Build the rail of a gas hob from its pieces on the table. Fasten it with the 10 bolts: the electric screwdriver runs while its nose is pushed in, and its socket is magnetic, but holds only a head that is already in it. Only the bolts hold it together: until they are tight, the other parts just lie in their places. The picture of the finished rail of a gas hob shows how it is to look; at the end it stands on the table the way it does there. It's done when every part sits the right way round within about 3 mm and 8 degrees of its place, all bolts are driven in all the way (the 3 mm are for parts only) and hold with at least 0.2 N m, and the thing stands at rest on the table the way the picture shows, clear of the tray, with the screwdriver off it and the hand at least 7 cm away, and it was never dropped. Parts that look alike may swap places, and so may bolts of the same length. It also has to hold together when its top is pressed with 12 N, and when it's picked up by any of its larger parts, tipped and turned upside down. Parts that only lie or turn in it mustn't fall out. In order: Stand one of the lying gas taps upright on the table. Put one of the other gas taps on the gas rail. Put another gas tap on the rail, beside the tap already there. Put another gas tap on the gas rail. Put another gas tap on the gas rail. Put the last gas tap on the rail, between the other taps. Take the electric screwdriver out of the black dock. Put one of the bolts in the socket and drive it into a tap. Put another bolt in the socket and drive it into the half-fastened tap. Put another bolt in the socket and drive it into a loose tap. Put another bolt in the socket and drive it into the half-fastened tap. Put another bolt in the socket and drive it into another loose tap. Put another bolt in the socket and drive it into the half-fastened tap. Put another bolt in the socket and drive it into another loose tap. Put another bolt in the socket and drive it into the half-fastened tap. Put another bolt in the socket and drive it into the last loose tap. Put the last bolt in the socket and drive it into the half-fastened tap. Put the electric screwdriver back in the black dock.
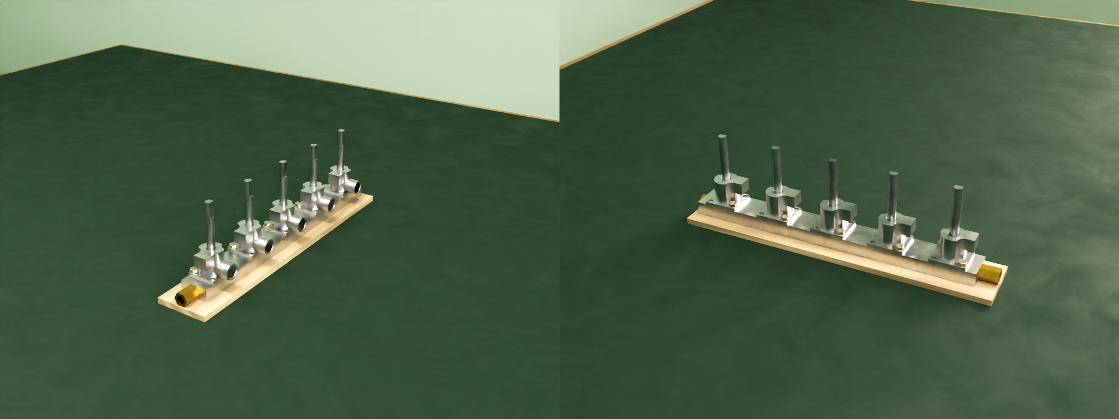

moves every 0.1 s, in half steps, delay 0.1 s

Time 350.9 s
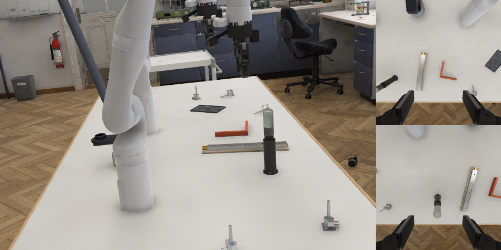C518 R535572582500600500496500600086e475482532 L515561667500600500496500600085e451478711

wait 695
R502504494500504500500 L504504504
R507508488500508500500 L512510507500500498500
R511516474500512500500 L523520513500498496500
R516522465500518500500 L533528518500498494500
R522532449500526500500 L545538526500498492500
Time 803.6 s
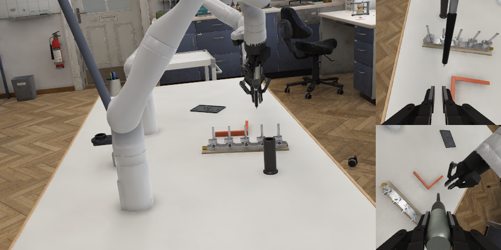C518 R552586647503591542574470559032e503493552 L558622685503587450400499493014e498514766

R432484461462500504500 L480502545510448502500
R430490461460500504500 L480506551510442502500
R436498463464498502500 L478508551510442502500
R444510465468498502500 L475510553510442504500
R455524472474498503500 L473510553510442506500
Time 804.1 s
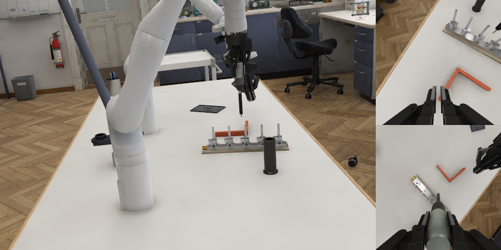C518 R535584637501599512575491566032e494490561 L553623698522591464416499446008e483497754

R465536480482498501500 L473508553510442506500
R478548489490498502500 L476508551508442508500
R490550496494500500500 L476508549508442508500
R496548500 L476510551508442508500
R498542502500500500500 L475510553506442510500
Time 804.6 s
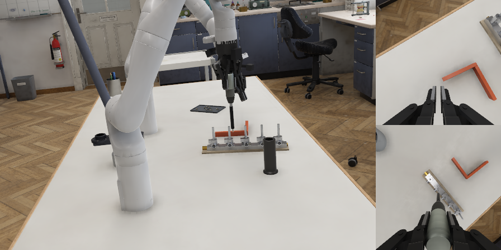C518 R528595633500600499574500567032e496491566 L546626711529594485456499410008e477487735

R500530500 L473512555504442510500
R500520498 L471514553503442512500
R502510498 L474514549503442512500
L478512547501442512500
R500500500 L476512547501442512500
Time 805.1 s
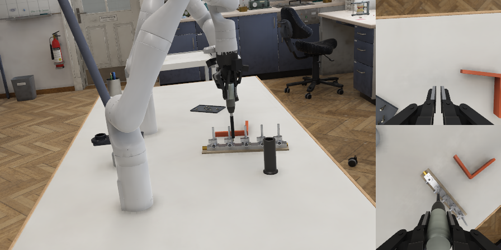C518 R528601633500600500574500567032e498492567 L539629725523597501508499400008e478485723

L476512547499442512500
L476512547498442510500
L474514547496442510500
L474512547496442510500
L476510549496442510500
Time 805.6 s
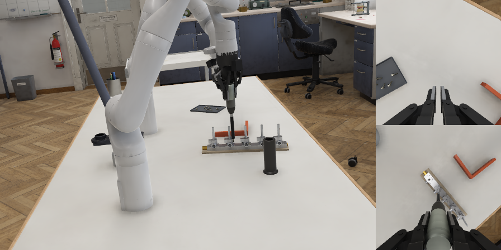C518 R528602633500600500574500567032e498492567 L533633737512599507559499419008e483487720

L476510547494442510500
L472514547492440508500
L474512547492442506500
L472512545490442506500
L474510543490442504500
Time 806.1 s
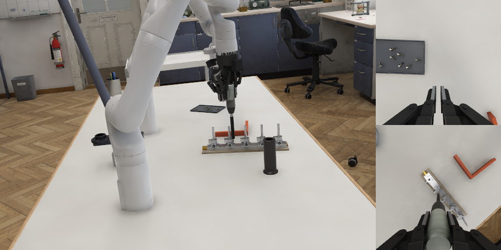C518 R528602633500600500574500567032e498492567 L526635750502600503592500461008e488490725

L476510545490442502500
L478512547488442501500e506512546
L478512549488442501500
L480510551490442500500
L476510549490444498500
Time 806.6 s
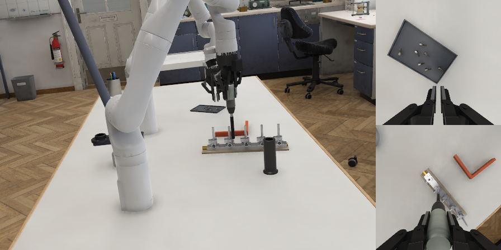C518 R528602633500600500574500567032e498492567 L520638762501600493599500514008e490493736

L480508547490446496500
L482508539492454496500
L485506531494462498500
L487502523494470498500
L493502516496480498500
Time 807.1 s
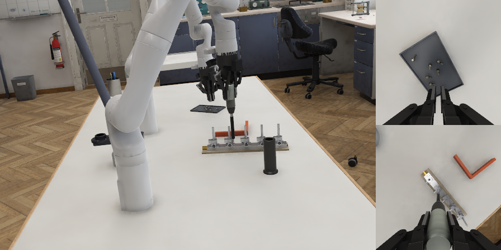C518 R528602633500600500574500567032e498492567 L515640773508599488584500554008e488495745

L498504510498490498500
hold
hold
hold
hold
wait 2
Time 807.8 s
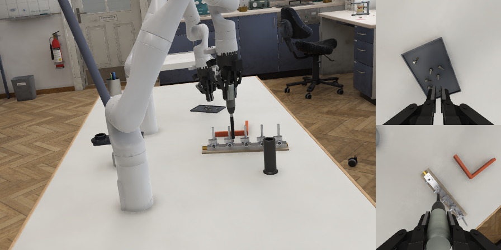C518 R528602633500600500574500567032e498492567 L514641774510599487580500560008e487495746

hold
L498500500500498500500
hold
L500500500
hold
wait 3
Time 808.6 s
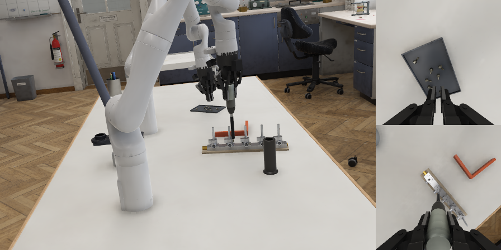C518 R528602633500600500574500567032e498492567 L514641774510599487579500561008e487495746

hold
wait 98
R500500500 L500502500
R500504500 L500510500
R500508500 L500520498500498500500
R500510500 L502530498500496500500
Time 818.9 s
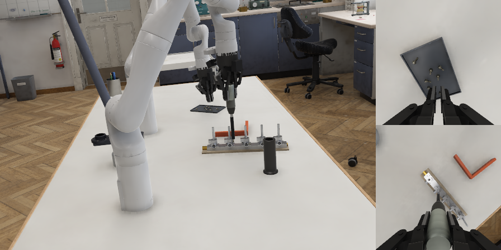C518 R528603633500600500574500567032e498493567 L514643774510599487579500561008e488496747

R500508500 L502534498502496500500
R500508500 L500532498500496500500
R500506500 L500524498
R500504500 L500514500
L500508498500500500492
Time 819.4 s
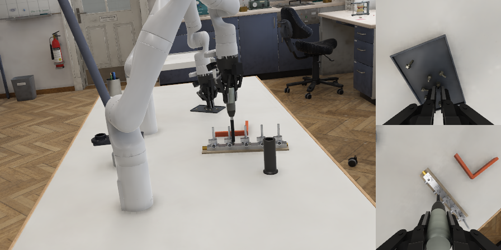C518 R528605633500600500574500567032e499493568 L514650774510599488578500563008e492500752

R500502500
L500502500
R500502500 L500502500
R500500500
R500502500
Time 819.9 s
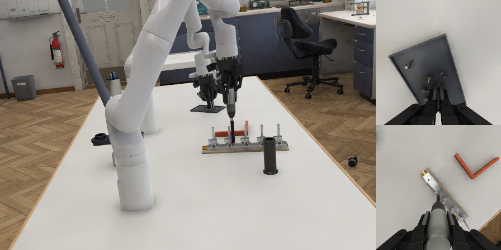C518 R528605633500600500574500567032e499493568 L515650774510599488578500563003e492500752

R500502500
hold
L500500500
L500492500
L500480500
R500498500 L502464500
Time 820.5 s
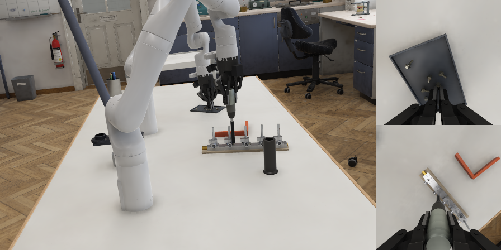C518 R528606633500600500574500567032e499493568 L514649774510599488578500563003e491499751

L500458500
L500462500
L500474502
L502488500
hold
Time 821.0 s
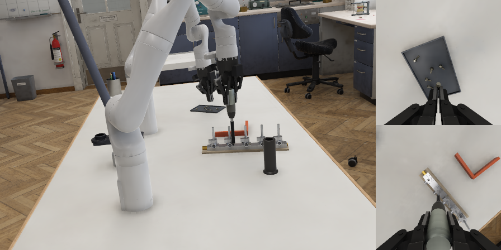C518 R528606633500600500574500567032e499493568 L515640774510599488578500563003e488495745

hold
hold
Le510502490
hold
hold
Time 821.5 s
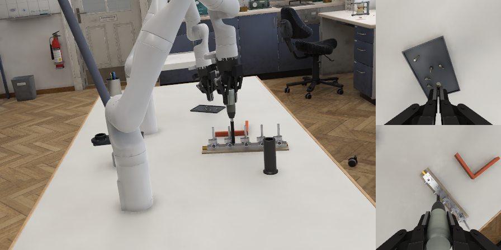C518 R528606633500600500574500567032e499493568 L515640774510599488578500563003e489495744

hold
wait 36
R500500500
R500506500
R500510500
R500512500
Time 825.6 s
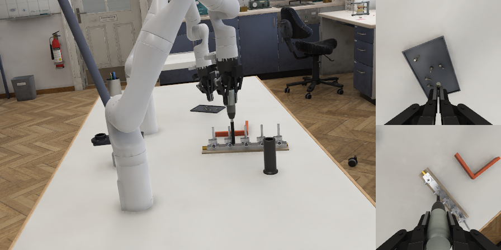C518 R528607633500600500574500567032e500494568 L515640774510599488578500563003e489495744

R500512500
R500512500
R500510498
R500510498
hold
